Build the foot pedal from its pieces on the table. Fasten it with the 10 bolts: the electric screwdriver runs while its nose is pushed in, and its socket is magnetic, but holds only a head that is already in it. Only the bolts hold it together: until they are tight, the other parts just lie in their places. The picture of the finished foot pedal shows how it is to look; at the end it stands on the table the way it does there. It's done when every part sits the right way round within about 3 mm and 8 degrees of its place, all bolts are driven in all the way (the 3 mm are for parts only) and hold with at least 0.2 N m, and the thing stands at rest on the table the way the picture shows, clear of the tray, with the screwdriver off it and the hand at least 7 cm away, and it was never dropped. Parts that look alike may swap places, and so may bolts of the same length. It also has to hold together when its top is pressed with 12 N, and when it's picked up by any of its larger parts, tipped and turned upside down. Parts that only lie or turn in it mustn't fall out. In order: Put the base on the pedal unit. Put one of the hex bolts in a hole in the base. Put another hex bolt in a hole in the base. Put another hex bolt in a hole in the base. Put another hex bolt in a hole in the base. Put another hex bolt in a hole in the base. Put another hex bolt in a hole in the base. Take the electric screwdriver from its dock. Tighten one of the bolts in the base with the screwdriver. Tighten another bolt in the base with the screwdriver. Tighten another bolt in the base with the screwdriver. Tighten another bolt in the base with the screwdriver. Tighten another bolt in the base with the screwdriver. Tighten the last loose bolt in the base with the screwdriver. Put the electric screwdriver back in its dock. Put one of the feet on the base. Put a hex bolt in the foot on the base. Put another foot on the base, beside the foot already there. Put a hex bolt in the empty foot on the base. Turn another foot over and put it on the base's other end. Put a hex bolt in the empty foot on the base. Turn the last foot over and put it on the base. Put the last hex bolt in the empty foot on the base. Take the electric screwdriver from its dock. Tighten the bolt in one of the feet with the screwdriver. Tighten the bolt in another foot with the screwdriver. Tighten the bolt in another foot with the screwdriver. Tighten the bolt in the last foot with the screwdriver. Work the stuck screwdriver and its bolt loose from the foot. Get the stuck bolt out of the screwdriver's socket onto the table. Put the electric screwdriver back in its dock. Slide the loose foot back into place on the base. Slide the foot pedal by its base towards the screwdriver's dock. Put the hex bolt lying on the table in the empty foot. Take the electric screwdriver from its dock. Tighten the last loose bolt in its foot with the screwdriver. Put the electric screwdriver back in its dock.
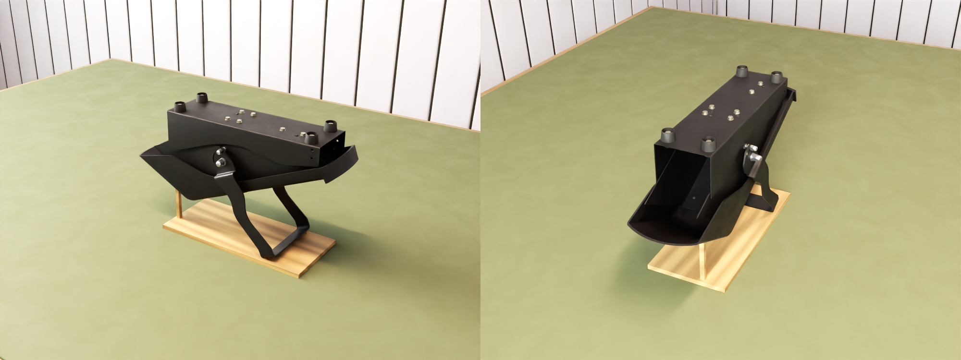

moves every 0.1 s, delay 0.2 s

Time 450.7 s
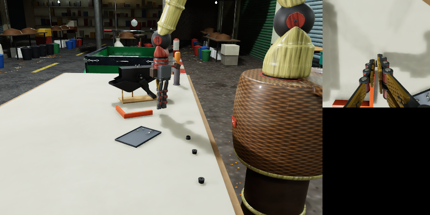C518 R499588533499600498550499413006e547426514

R483487495500497500500
R475485492500496500500
R472489491500496500500
R476496492499496500500
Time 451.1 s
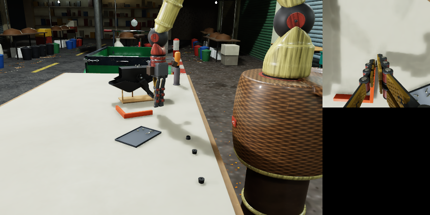C518 R494585532499600498552499415006e547425513

R485503494
R491504497
R498503498
hold
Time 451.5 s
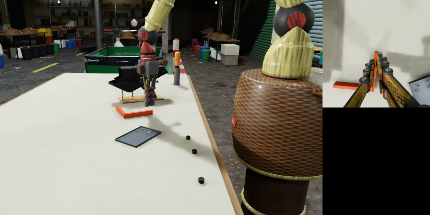C518 R485585529499600497556498417006e543427511

hold
hold
hold
hold
hold
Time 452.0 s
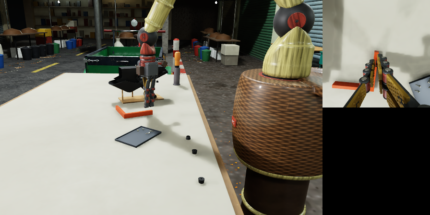C518 R485585529499600497556498417006e542428511

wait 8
R501500500501499500500
R501503500501498501500
R501506499
R501508500500498500500
R501507500500498500500
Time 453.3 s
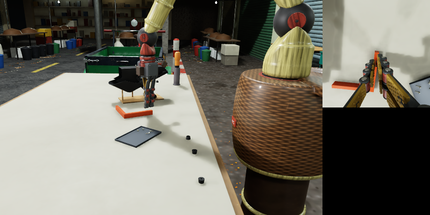C518 R485586529499600498557499418006e542428511

R501506500
hold
R502500500
hold
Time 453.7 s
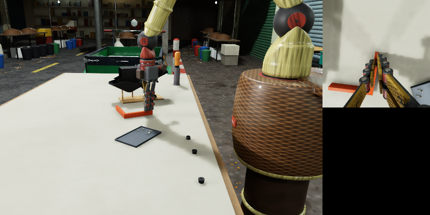C518 R485590529499600498558499419006e540431511

hold
hold
hold
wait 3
R500499500
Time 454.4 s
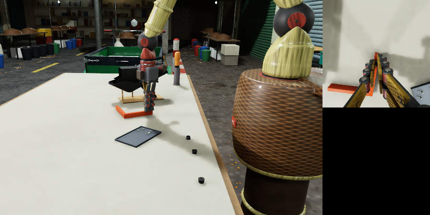C518 R485590529498600498558499419006e540431511

hold
hold
hold
hold
hold
hold
R501500499
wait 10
R501500500500500500514
R501500500500500500505
hold
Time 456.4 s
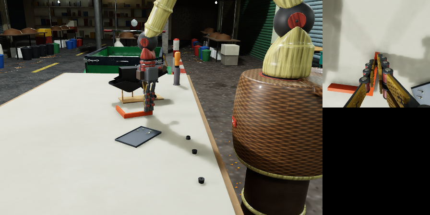C518 R484590529498600498558499419006e540431511

hold
hold
hold
hold
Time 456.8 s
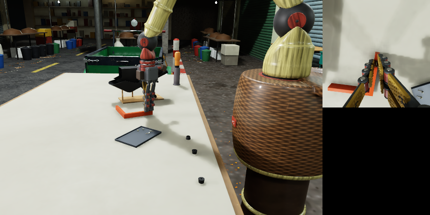C518 R484590529498600498558499419011e540431511

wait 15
R501499499
R501496499501500499505
R501494498504500494500
R500492498508500489500
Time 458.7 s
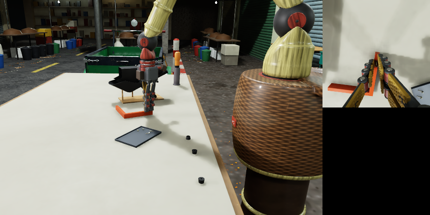C518 R484590529499600498558499419011e540431511

R498493498511501484500
R497494498514501481505
R497495498516501478496
R498495498517501477500
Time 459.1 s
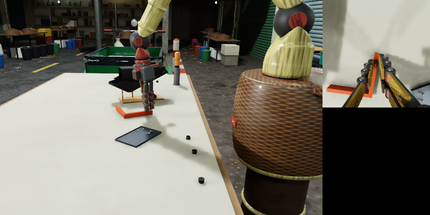C518 R484588528512599507558499419016e536433507

R498496498517501477500
R499498498516501477507
R499500497516501477500
R499501498516500477500
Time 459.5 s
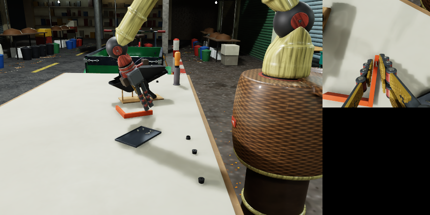C518 R483586528540588526556499417016e523445499

R499502498516500477500
R500502499516500477500
R500503499516500477500
R500503499515499478500
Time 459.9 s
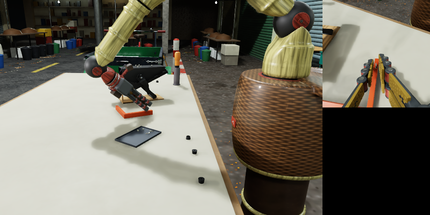C518 R482586527565564542555499417013e511467493

R500504499513499482500
R501504500510500486500
R502503501506500492500
R502501501
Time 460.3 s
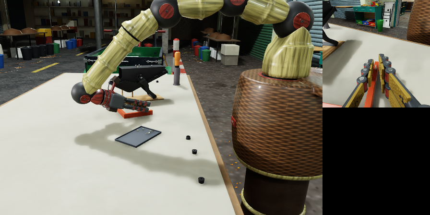C518 R481587526579534552555499417013e504494488

hold
hold
hold
hold
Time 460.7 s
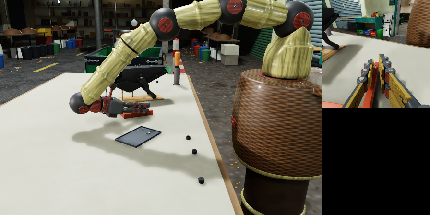C518 R481588526581525553555500416013e504502488

hold
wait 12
R502500501
R502501501
R502502501
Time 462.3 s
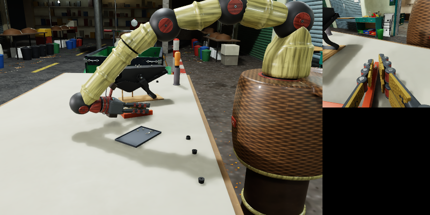C518 R481588526581525553555500417013e504502488

R501501501
hold
R501500500
R501500500500500500487
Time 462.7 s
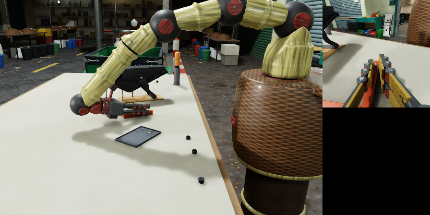C518 R481590526581525553555500417013e504503488

hold
hold
R502498501
hold
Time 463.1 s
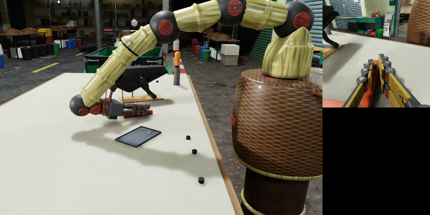C518 R481590525581525553555500416013e504504488

hold
hold
hold
hold
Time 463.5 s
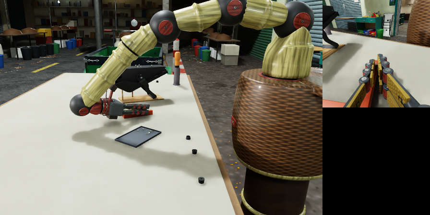C518 R481590526581525553555500417006e504503488

hold
hold
hold
hold
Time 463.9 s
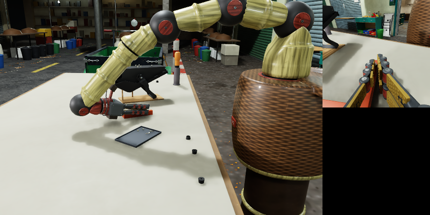C518 R481590526581525553555500417006e504503488

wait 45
R501497501
R501492502
R502485503498500502500
R503476507496500505500
R504468512493499509500
R504464517490498514500e507428512
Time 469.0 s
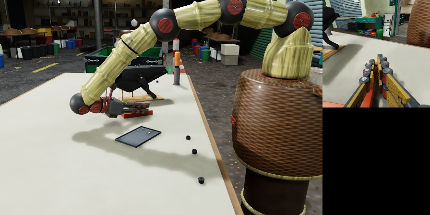C518 R481588526581526553555499417006e504500488

R504461519487498517500
R504459521485497519500
R506460522483496520500
R507457522483495519500
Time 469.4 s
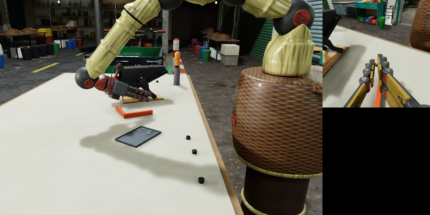C518 R482575532574545551557499418006e508471492

R507454523482493519500
R508454526482491518500
R507453529481489518500
R509458535480487516500
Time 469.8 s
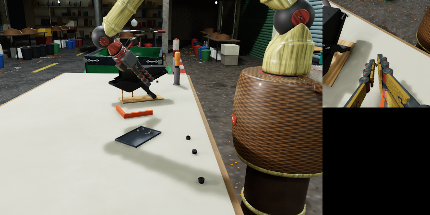C518 R485560540554573542564496423006e524437500

R510465541479486515500
R511477549479484513500
R510486556479481511500
R510494561481479508500
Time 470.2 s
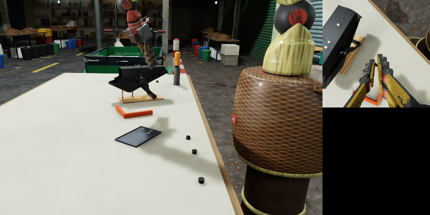C518 R488544553529592526578493437006e547414509

R508498562483478507500
R508501559486478505500
R508502555489478503500
R506504545493481502500
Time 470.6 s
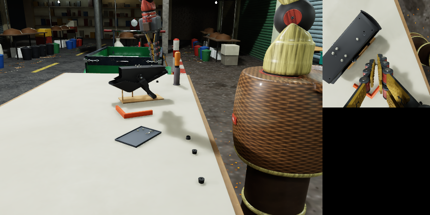C518 R491542576513599504592490463006e557411525

R504508532496486501500
R503509518499491500500
R502509507
R501505501
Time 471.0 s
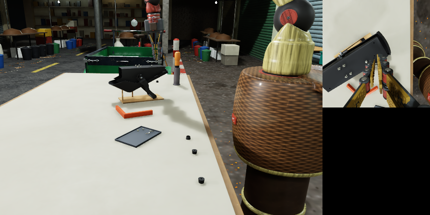C518 R493544595510599494599490489006e556417539

hold
R501498499
hold
hold
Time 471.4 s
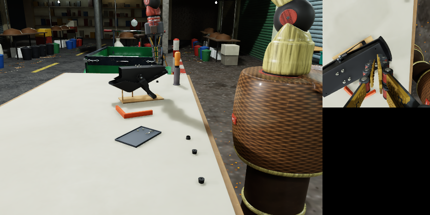C518 R493547597510599495599489492006e555419541

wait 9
R501499499
R500501499
R500502499
R500503498
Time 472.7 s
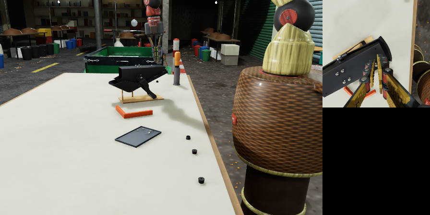C518 R493548597510599494599489492006e555419541

hold
R501501498
hold
R501500498
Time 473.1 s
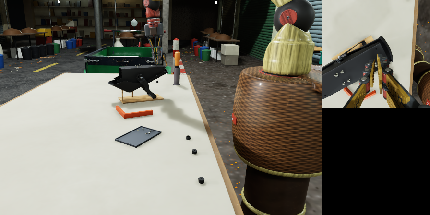C518 R493549597510599494599489492006e555420541

R501500499
R501500499
R501500499
R501500499
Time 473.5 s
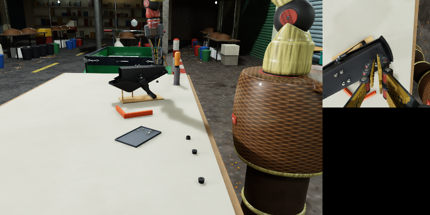C518 R493550596510599494599489492006e555420541

R501501499
R501501499
R501501499
hold
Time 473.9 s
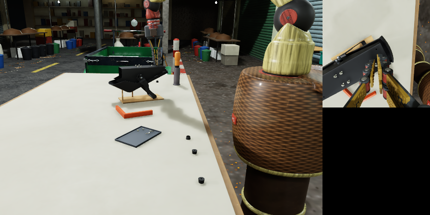C518 R493551596510599494599489492006e554421541

hold
hold
hold
hold
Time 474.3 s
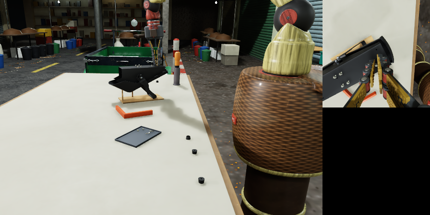C518 R493552596510599494599489492006e554421541

hold
hold
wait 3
R501499499
R501500499
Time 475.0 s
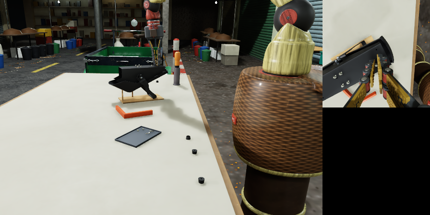C518 R493552596510599494599489492006e554421541

R500500499
R500500499
hold
R501500499
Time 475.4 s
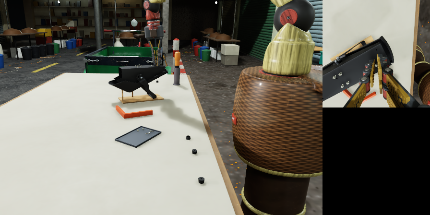C518 R493552596511599494599489492006e554421542

hold
hold
R501500500
hold
R501500499
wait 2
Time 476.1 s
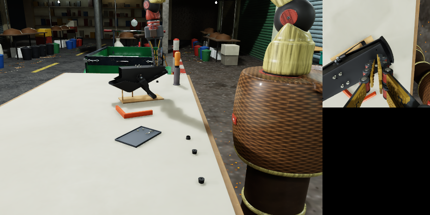C518 R493552596510599494599489492006e554422542

hold
hold
hold
hold
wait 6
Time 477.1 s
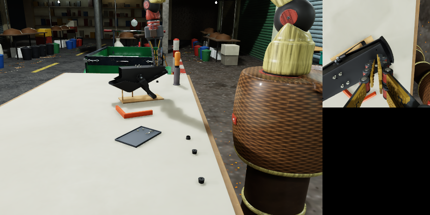C518 R493552596510599494599489492006e554422542

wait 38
R501499499500500501514
R500498499500500501505
hold
hold
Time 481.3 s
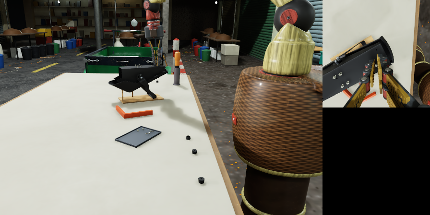C518 R493552596510599494599489492006e554421542

hold
hold
hold
R502497499
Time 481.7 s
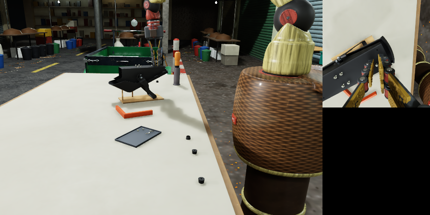C518 R492552597510599494599490492011e554421542

R502495499
R502488499
R501479499
R501473499
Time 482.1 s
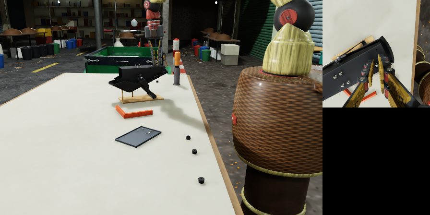C518 R493551596510599494599490492011e554421541

R501473499
R501480499
hold
hold
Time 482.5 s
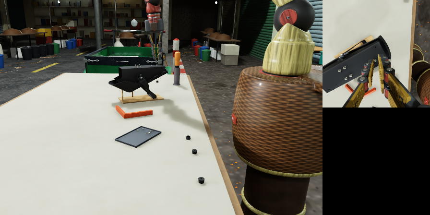C518 R493543596509599494599490492011e557417539

R501499499
hold
B500499500
B500494500
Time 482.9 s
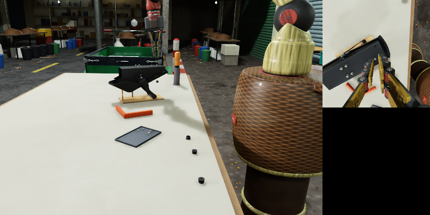C518 R493541597510599494599490492011e557416539

B500485500
B500475500
B500465500
B500456499
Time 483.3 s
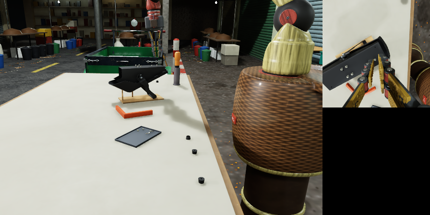C518 R493540598510599495599490492011e557416541

B500448499
B500443499
B500439499
B500436499
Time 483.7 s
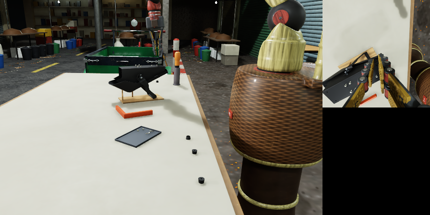C518 R494541615510599494599490492011e558417558

B500434499
B500435500
B500437500
B500442499
